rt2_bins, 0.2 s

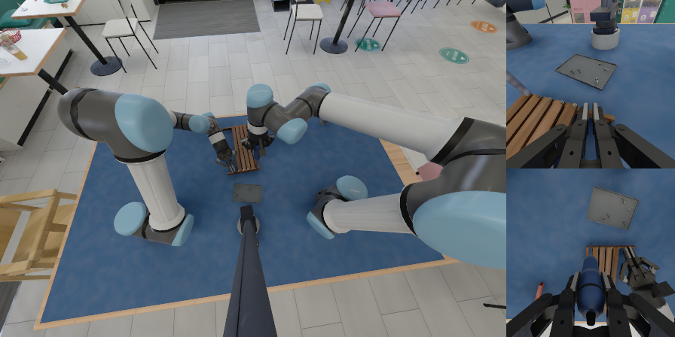R 288 -77 219, 0 0 -100, -5 100 0, 30. L 299 53 42, -79 -33 -52, -34 94 -8, 5. Camera -99 -8 842, 43 -6 -90, -13 -99 0

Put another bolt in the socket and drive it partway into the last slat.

0 128 128 128 128 128 128 255 128 128 128 128 128 128 233
